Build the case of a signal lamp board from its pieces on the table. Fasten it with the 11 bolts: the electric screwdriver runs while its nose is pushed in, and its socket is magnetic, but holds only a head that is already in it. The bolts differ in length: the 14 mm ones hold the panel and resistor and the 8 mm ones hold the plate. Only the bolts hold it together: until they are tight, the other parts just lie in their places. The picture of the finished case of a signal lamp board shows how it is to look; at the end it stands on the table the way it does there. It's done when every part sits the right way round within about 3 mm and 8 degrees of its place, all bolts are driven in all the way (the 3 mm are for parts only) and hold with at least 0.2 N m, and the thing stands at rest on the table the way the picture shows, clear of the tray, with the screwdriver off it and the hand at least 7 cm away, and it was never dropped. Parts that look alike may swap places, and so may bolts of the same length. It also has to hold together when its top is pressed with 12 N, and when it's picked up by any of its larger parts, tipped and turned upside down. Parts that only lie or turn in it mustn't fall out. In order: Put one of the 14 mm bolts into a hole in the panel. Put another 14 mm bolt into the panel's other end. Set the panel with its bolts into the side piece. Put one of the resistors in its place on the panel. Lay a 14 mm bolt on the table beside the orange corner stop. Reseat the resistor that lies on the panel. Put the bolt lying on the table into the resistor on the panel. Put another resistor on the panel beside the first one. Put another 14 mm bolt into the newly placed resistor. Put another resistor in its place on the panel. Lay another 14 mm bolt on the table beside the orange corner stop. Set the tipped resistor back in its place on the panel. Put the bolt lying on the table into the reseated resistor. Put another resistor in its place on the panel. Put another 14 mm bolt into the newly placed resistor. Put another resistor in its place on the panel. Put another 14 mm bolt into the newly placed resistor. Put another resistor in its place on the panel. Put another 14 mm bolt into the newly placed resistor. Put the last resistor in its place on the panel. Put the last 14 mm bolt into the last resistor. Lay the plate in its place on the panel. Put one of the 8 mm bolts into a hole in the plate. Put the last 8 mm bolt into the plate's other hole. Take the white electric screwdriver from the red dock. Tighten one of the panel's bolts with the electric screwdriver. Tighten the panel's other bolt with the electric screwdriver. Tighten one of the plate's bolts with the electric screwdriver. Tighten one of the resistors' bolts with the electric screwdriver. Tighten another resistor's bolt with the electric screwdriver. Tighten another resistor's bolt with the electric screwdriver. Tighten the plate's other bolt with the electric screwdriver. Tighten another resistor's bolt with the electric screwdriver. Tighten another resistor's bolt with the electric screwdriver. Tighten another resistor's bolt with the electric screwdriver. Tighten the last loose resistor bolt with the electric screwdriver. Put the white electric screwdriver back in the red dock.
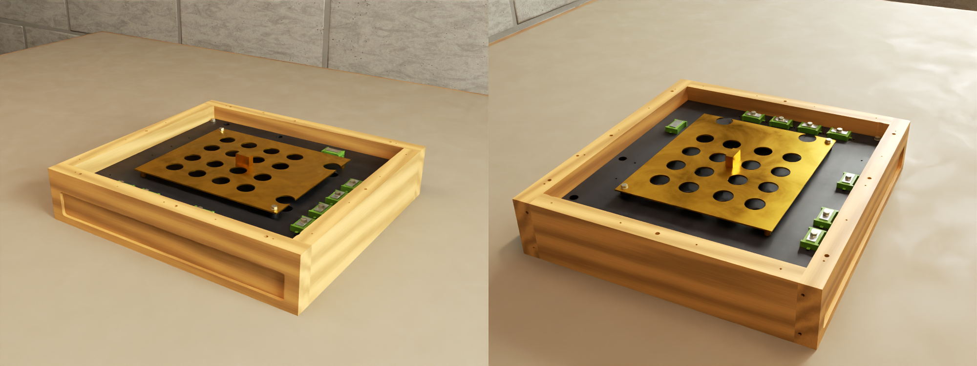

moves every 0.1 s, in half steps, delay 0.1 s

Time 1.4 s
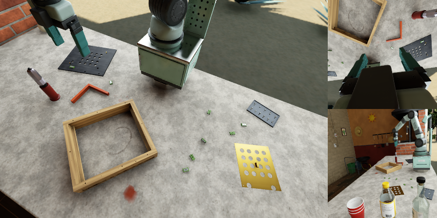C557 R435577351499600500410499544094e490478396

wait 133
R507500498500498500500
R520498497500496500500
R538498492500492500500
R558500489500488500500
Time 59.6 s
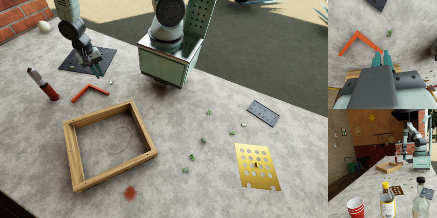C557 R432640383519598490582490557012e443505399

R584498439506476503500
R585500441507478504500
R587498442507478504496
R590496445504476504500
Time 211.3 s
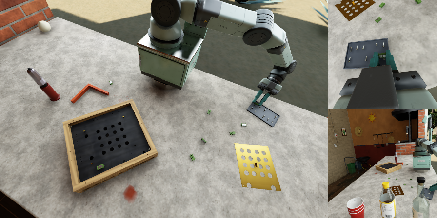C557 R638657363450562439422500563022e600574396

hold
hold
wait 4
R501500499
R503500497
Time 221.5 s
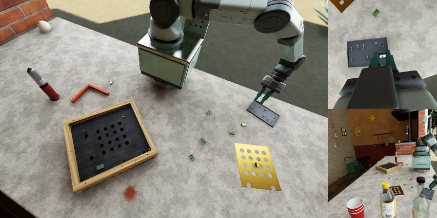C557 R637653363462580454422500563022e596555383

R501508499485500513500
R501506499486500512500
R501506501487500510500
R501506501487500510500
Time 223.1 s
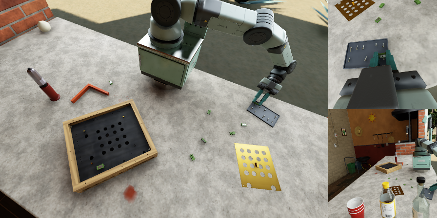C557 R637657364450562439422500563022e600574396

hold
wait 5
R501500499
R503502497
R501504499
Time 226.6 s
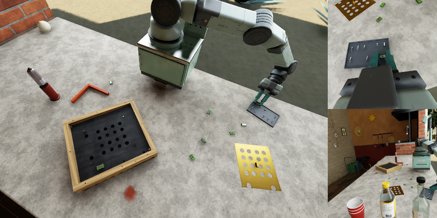C557 R638657363450562439422500563022e600575397

R500504500
R500506500
R500500500
hold
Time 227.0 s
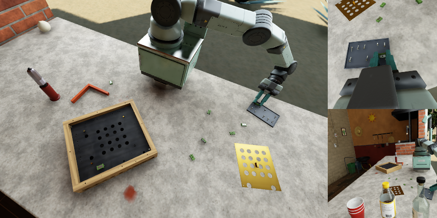C557 R638657363450562439422499563022e600576397

hold
hold
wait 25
R500494500
R500484500
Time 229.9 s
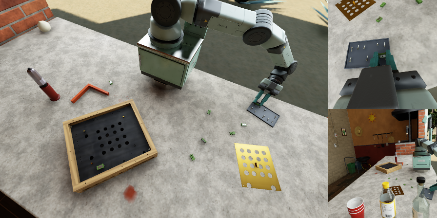C557 R638657363450562439422500563022e600575397

R501474499
R501468499
R493468493506502494500
R479470485518506484500
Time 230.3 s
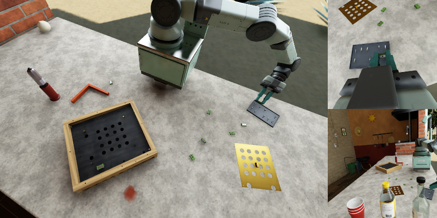C557 R638651363451562439422500563022e600570396

R468480478529508475500
R463498472535510470500
R467512477532510473500
R481518488520506483500
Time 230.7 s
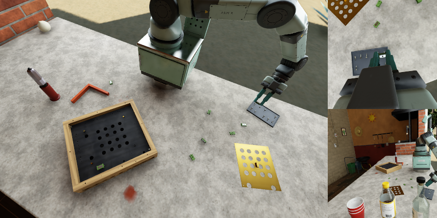C557 R631649357462582457426501567022e594549381

R493516493510504493500
R497510497
R500504497501500499500
hold
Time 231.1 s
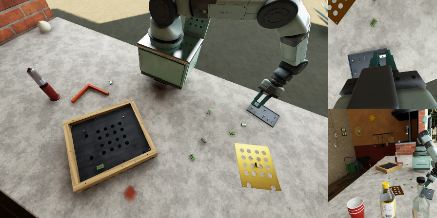C557 R629652356465587464428500569022e590545374

hold
R500500500
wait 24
R500504500496500504500
R500506500490500510500
R500506500486500512500
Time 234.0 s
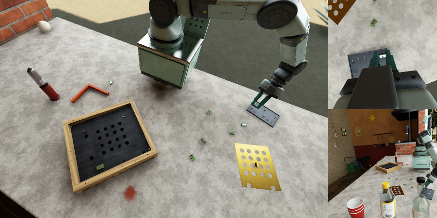C557 R630652356464585462428500569022e591546374

R500506500485500513500
R500506500486500514500
R501506501487500513500
R501506501486500512500
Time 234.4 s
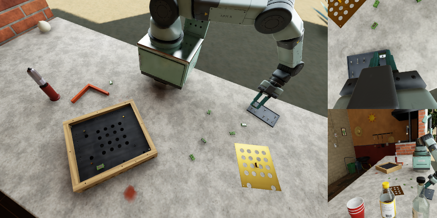C557 R630654356455577454428500569022e595553380

R500508500485500513500
R501506499487500513500
R500506500489500512500
R500504500489500509500
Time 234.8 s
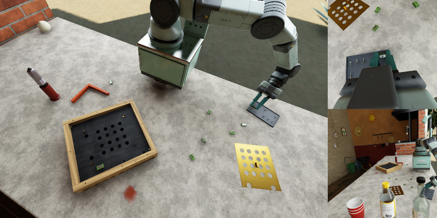C557 R630655356449568447428500570022e598562386

R501506501492500506500
R500504500496500504500
R499504499
R500504500
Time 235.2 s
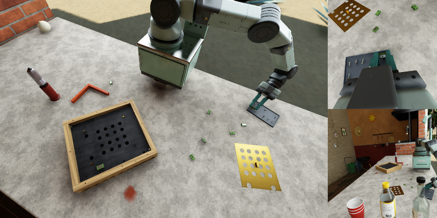C557 R630656356446562444428500570022e599567390

R500506500
R500506500499500501500
R500506500
R500500500
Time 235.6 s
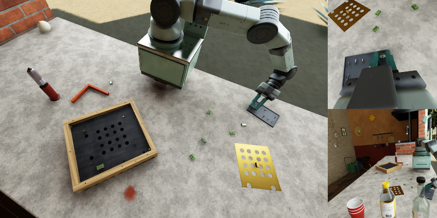C557 R630657356445561443428500570022e599569390

R500500500501500499500
hold
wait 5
R501500499
hold
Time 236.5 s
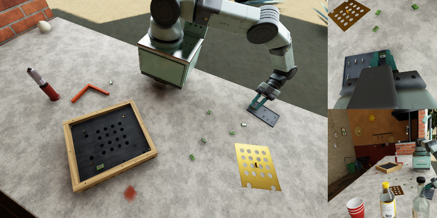C557 R630657356445562444428500570022e599569390

R501502499
hold
R500504500
hold
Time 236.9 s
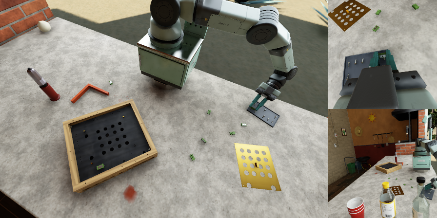C557 R630657356445562444428500570022e599569390

R500500500
hold
hold
hold
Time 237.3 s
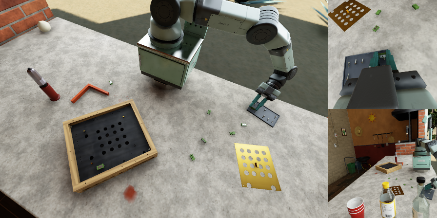C557 R630657356445562444428500570022e599569390

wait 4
R503500500
hold
R501502499
R501502499
R500500500
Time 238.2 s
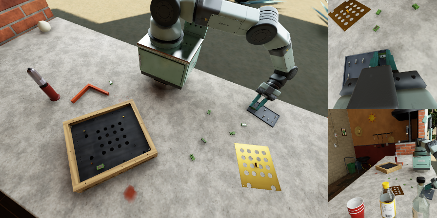C557 R630657356445562444428500570022e599570390

hold
hold
hold
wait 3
R501500499
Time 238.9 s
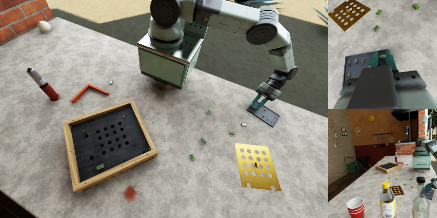C557 R630657356445562444428500570022e599570390

R503500497
hold
R501502499
R501502499
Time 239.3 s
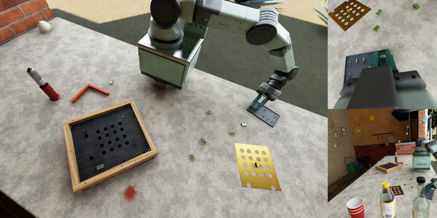C557 R631657355445562444428500570022e599570390

R500500500
R501500499
hold
hold
